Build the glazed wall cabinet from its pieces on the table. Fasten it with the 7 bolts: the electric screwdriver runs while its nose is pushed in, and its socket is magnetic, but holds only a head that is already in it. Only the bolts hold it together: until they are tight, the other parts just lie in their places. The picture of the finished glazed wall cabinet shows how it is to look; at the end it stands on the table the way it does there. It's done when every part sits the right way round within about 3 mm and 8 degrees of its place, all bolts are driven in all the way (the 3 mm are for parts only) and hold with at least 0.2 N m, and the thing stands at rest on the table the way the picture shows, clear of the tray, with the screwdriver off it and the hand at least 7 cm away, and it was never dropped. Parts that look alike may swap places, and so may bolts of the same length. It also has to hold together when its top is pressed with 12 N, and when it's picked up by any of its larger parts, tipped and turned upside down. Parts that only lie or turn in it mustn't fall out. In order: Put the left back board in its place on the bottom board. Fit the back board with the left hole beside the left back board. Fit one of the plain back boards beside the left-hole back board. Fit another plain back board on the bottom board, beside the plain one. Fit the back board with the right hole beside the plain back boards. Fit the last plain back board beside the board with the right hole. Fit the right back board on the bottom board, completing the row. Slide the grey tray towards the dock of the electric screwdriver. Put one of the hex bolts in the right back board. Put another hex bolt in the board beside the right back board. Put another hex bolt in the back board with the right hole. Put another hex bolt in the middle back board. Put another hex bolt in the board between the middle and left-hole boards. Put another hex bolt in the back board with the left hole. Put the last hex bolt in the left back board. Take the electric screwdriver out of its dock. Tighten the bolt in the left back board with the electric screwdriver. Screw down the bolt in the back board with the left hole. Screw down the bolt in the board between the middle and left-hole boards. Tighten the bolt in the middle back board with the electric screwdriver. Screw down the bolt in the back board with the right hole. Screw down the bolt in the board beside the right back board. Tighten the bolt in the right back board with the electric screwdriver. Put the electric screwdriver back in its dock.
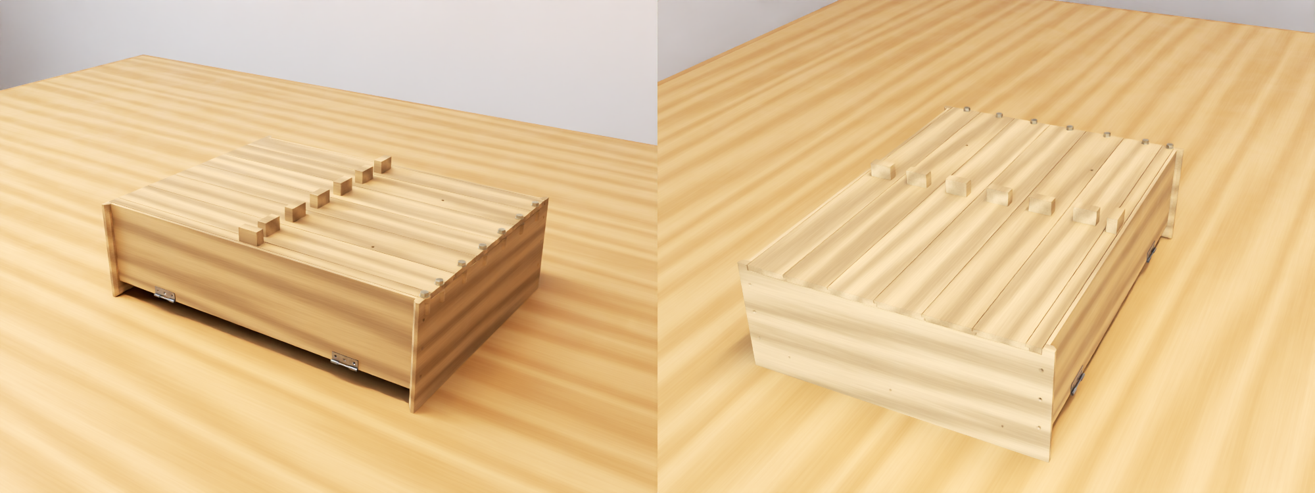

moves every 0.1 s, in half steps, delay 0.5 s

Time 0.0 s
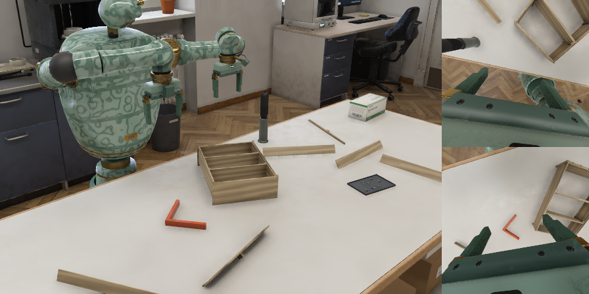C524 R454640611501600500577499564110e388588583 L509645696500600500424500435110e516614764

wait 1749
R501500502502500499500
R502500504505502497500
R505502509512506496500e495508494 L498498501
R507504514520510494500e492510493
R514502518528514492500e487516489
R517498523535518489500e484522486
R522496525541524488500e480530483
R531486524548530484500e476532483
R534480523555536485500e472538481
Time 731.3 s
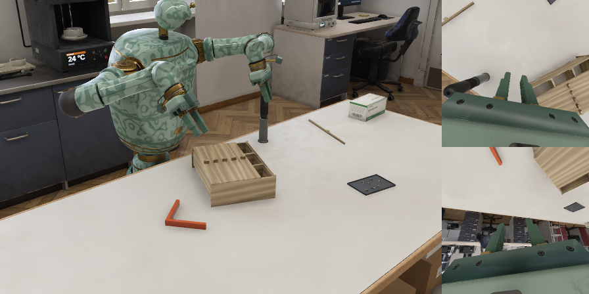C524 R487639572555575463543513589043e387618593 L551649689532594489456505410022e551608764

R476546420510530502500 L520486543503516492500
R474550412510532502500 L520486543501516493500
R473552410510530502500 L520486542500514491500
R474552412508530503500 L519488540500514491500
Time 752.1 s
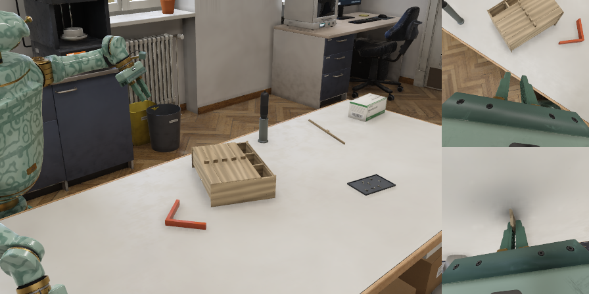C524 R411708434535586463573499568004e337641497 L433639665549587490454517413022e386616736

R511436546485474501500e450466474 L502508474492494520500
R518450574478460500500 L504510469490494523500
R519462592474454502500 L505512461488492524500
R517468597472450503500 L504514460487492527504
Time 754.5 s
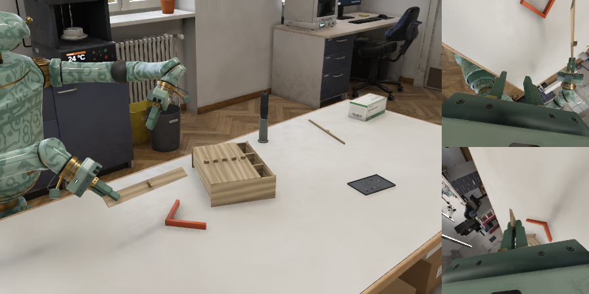C524 R431665531579561497442578525004e330630491 L440652618460576449506447416036e406623689

R511474594471452501500 L484520483
R508476584476458501500 L486516487
R505480565482468500500 L488512490
R504486546487478500500 L491510491
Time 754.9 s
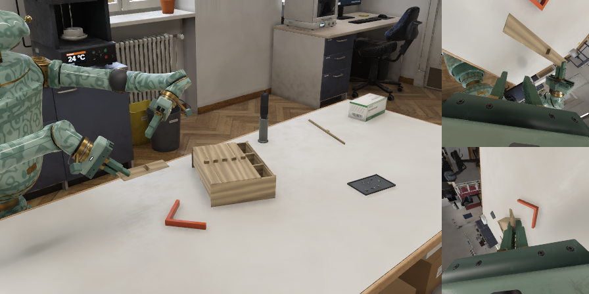C524 R434658553577563512439578484004e342626497 L439656610454568444515444419034e405629682

R501492524493488499500
hold
hold
hold
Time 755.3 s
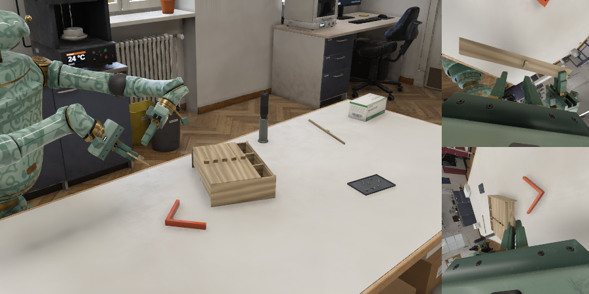C524 R436654570570567523447571453004e351623502 L436660607453568444515443419034e405631682

hold
hold
hold
hold
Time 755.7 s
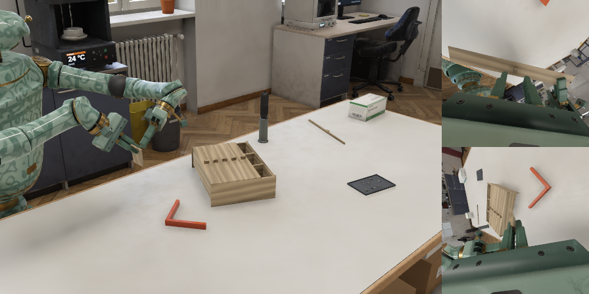C524 R437652577568569526453567443004e355621505 L435662606453568444515443419034e405632682

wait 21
L500498500500500500488
L497504495
L493514490
L488520486499500498500
L487522484
L487518484
L488514486
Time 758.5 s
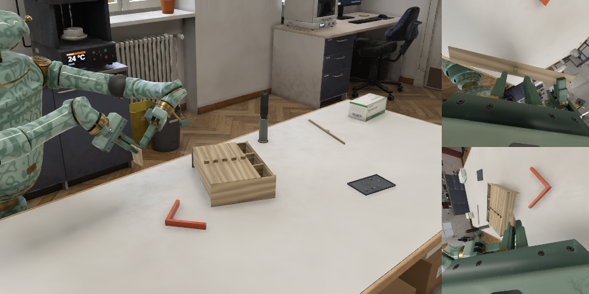C524 R437652576568569526453568443004e355622505 L435662606453568444515443419026e405632682

L493508490
hold
hold
L498498501500500500478
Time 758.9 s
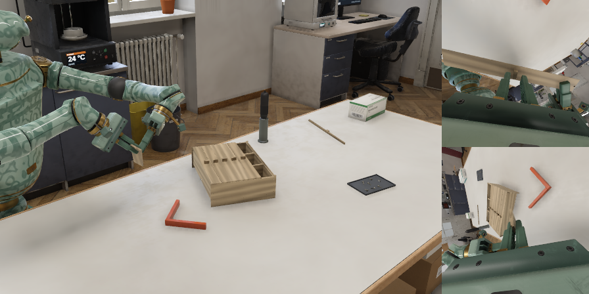C524 R437652576568569526453568443004e355622505 L433666603453568444515443419022e404635681

hold
hold
L500498500
hold
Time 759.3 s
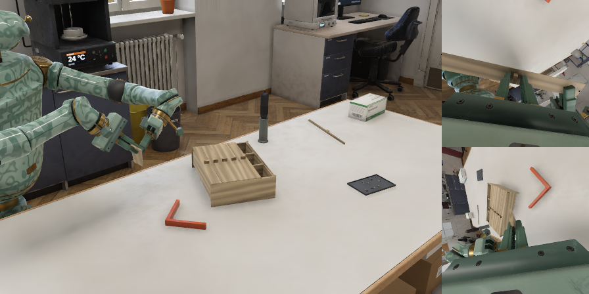C524 R437652576568569526453568443004e355622505 L432668601453568444515443419022e404637680

hold
hold
hold
hold
hold
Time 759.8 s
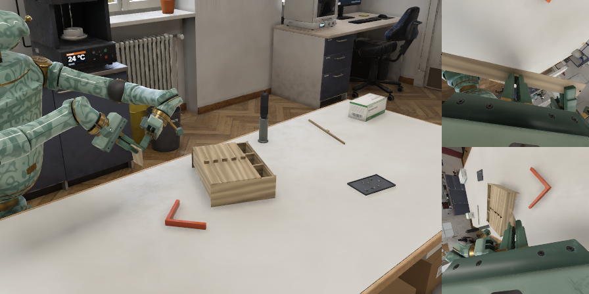C524 R437652576568569525453568443004e355621505 L432668601453568444514443419007e404636680

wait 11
R498500501501500502522
hold
hold
hold
hold
hold
R497494499
R489488497
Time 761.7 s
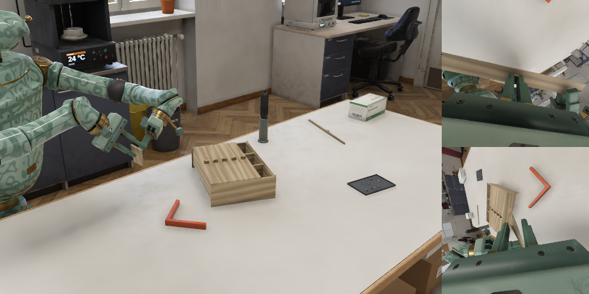C524 R437652576568569526453568444026e355621505 L432668601453568444515443419007e404636680

R479482495
R470474491
R464464487
R457456486
R460462487 L500496504498502496500
R475484491497500504500 L506494515497508490500
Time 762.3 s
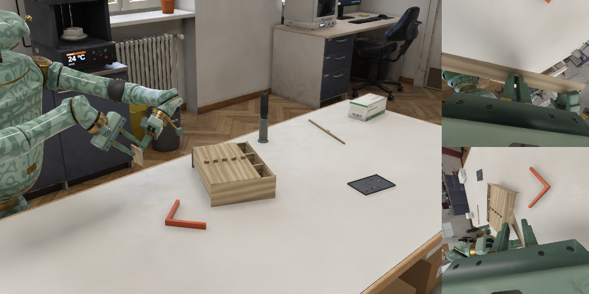C524 R436651576568569526452568444026e354621505 L432668601453568444515443419007e404636680

R486502491497500506504 L510490528497518481500
R489510492497500508500 L517484541497528472500
R485512490497500511500 L519478549495534464500
R484516486495500512500 L521478557493540456500
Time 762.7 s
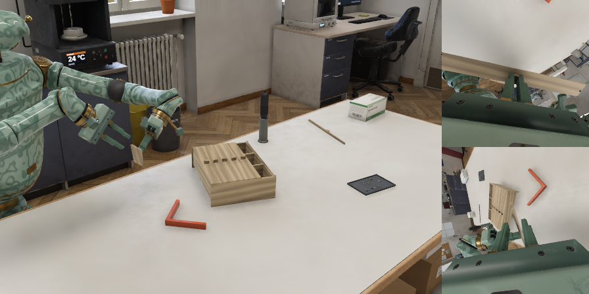C524 R427643573568569526453568444026e348616500 L432668601454568443514443419007e404636681

R483518484496500513500 L523482562493544456500
R480520483497502515500e493488495 L526484563494546458500
R480522479495502516500 L524486559498546461500
R478524475493502517500 L522488554499542467500
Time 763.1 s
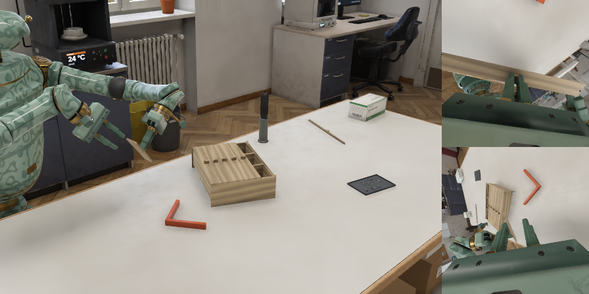C524 R424644571565572524450564443030e347615499 L435665608457574448492440420007e404635683

R475526475492502520505 L518490547500536473500
R474526475492500520500 L514496540500530478500
R474526475492500520503 L514500540500532478500
R474528475493502522500 L518502547500538475500
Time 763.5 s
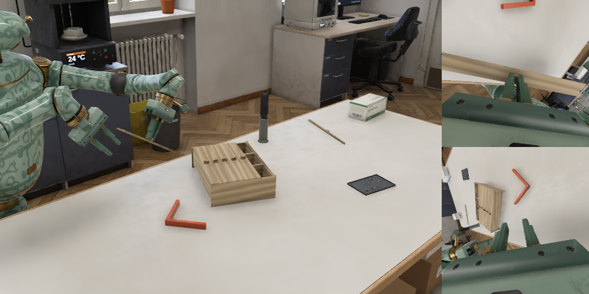C524 R421648568557579522443557441030e346614499 L440662621467584457450445433007e405632689

R474526475493502522500 L522504554503544471500e497508511
R474526475492502520500 L524506559504548473500
R472528476492502520500 L522506559505548475500
R472528476493502522500 L517506550505540479500
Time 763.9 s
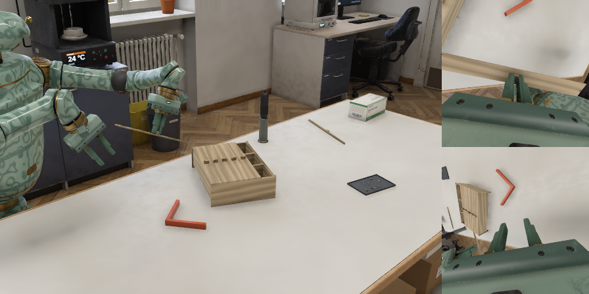C524 R416654562546587517436546439035e344613498 L444660630473589464424457451007e405631694

R471526475493500522504 L515508542505534484500
R471524475492500520500 L514510540506534486500
R474522475492502520504 L517512545505540484500e495504516
R477520478493502517500 L520518555506548481500
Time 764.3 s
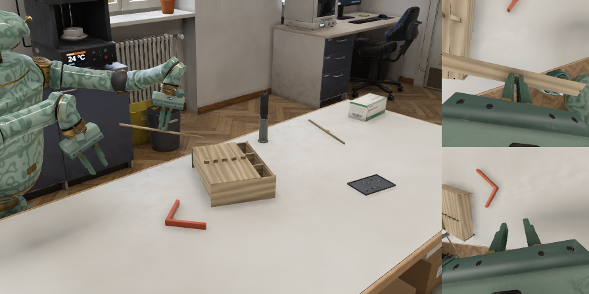C524 R410660557532594512429532438033e343612497 L449661642481594473405475479007e404632697

R478518480495502516500 L524524564510554481500e493506522
R479516482494500514500 L527530569513558482500
R483514484495500512500 L527530565512558485500e493510517
R485514488497502511500 L523530560511554487500
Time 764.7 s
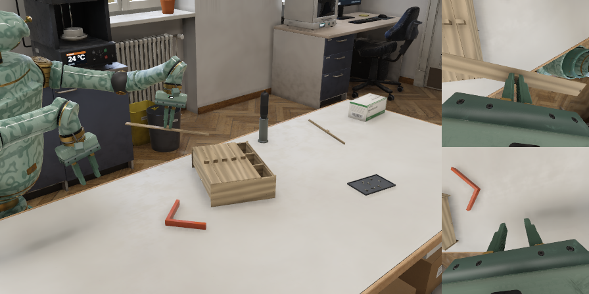C524 R404666552518598507425518437038e343612497 L453663651487597481401487506007e403634699

R487510489496502509504 L518526552511546490500
R489508492497500508500 L513520538509534491500
R492506493498500505497 L508512523506522495500
L503504510503510496500
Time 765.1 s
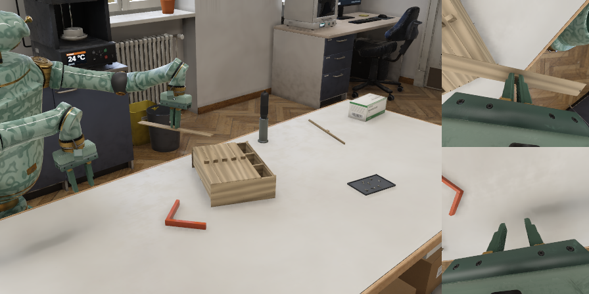C524 R400670547506600502423507437038e343612497 L458669665494599491410498544007e402636703

hold
hold
hold
hold
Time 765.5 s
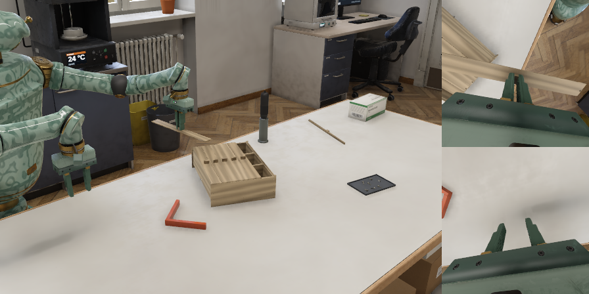C524 R398672545500600501422500437042e343613497 L462674675499600499428500569007e400639706

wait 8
B501502498
B503507494
B506512488
B509517483
B512523478
B515528473
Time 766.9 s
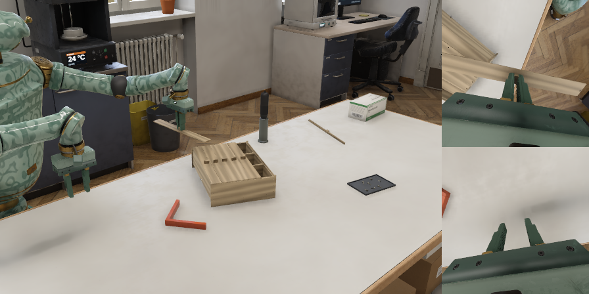C524 R397672545499600500422500438039e343613497 L462675675500600500429500571007e400640706

B518532469
B520535465
B521538462
B522541460
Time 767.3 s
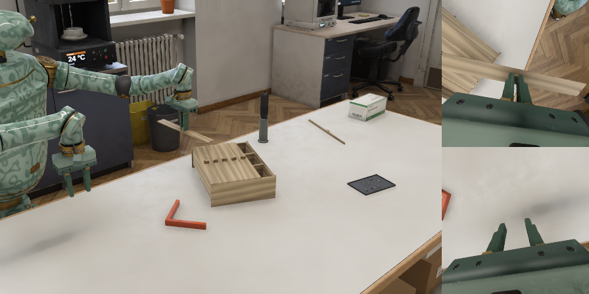C524 R398672546500600500420500440039e342613499 L467675674500600500432500573007e406640707

B523543458
B524544457
B525545456
B525544457
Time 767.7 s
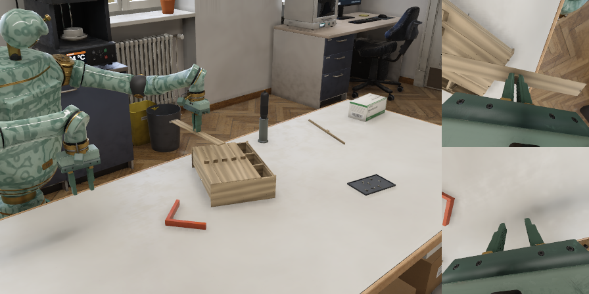C524 R400672548500600500414500449039e339613509 L482675668500600500440500580007e427640708

B524543458
B522541460
B521539462
B519535466
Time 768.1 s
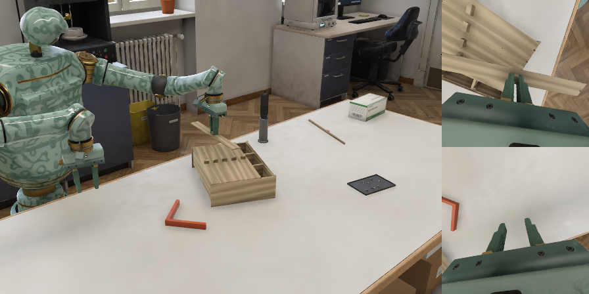C524 R403672552500600500408500460039e338613521 L500675660500600500450500587007e450640706

B517531469
B515527474
B512523478
B509517483
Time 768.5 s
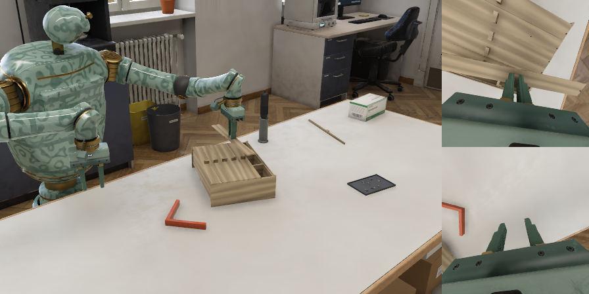C524 R406672554500600500404500471039e338613531 L516675650500600500461500592007e472640702

B506512489
B503506495
hold
hold
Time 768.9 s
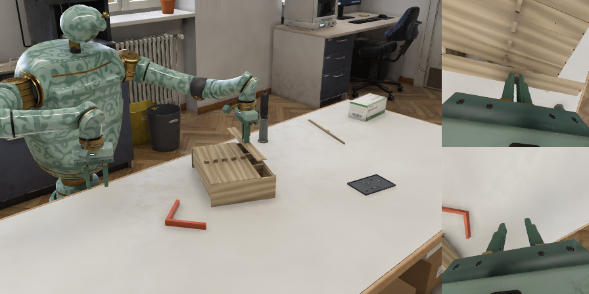C524 R409672555500600500402500480039e339613538 L526675642500600500469500595007e486640697

hold
hold
hold
hold
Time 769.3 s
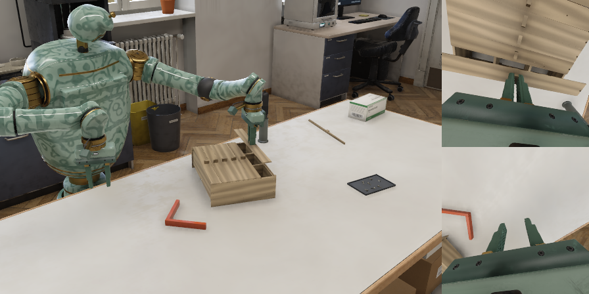C524 R410672556500600500402500483039e339613540 L530675639500600500472500596007e490640696

hold
hold
hold
hold
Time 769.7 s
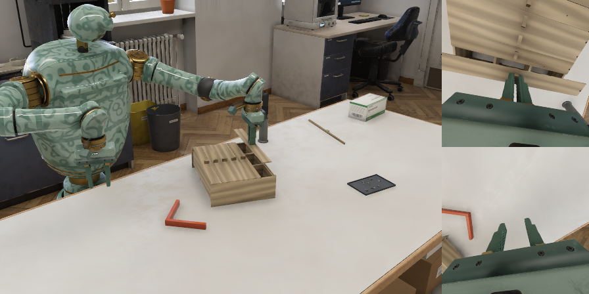C524 R410672556500600500402500483039e339613540 L530675639500600500472500596007e490640696

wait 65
L500508500
L503526496
L503538494500502500500
L503542492499502498500
L502536495
L501522497
L499510498
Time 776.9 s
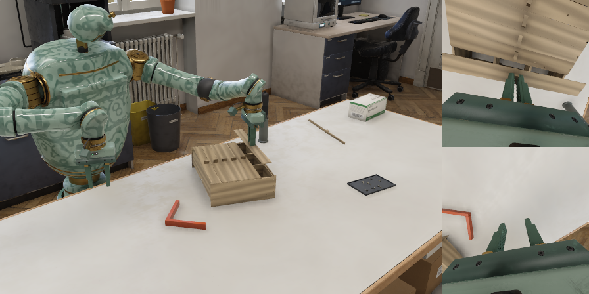C524 R410672556500600500402500483039e339613540 L530677639500600500472500596007e489641695

L500504500
hold
L498500501
hold
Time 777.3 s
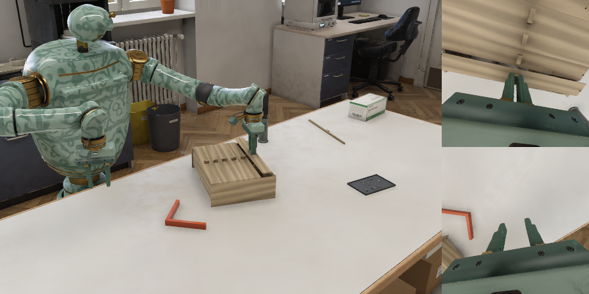C524 R410672556500600500402500483039e339613540 L530685637500600500473500596007e487645694

hold
hold
hold
hold
hold
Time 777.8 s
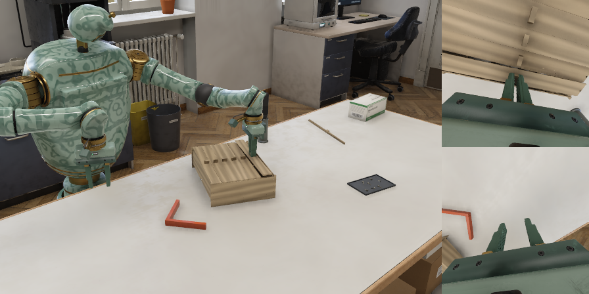C524 R410672556500600500402500483039e339613540 L530686637501600500473501596007e487646694

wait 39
L500502500500502500500
L500504500
L500504500
L500504500
L498504501
L498504501
hold
hold
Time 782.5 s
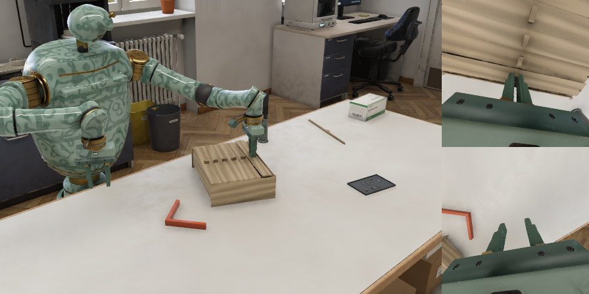C524 R410672556500600500402500483039e339613540 L531687637500600500474501597007e487646694

L498500501
hold
L498500501
hold
